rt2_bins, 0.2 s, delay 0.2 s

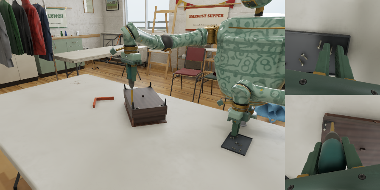R 628 -387 256, 0 0 -100, -27 -96 0, 34. L 414 65 25, 0 0 -100, -99 11 0, 11. Base. Camera 1269 240 515, -70 -61 -36, -65 76 -1

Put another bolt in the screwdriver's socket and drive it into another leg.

0 128 129 125 128 128 128 255 129 127 124 128 128 128 229 128 128 128
